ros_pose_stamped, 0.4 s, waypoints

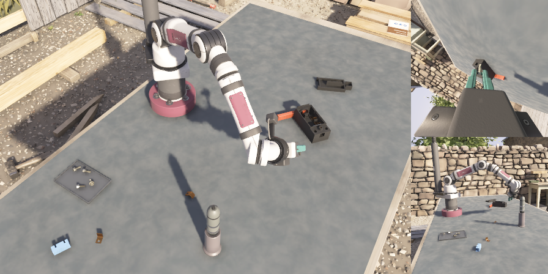R 320 -391 110, 68 44 -58, -72 53 -45, 13. Camera -66 -1007 880, 13 67 -73, 98 -18 0
pose: {position: {x: 0.3203, y: -0.3914, z: 0.1097}, orientation: {x: -0.487, y: 0.745, z: -0.002, w: 0.456}}
gripper: {position: 0.0134}

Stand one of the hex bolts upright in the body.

pose: {position: {x: 0.3934, y: -0.3269, z: 0.0926}, orientation: {x: -0.389, y: 0.760, z: 0.138, w: 0.502}}
gripper: {position: 0.0002}
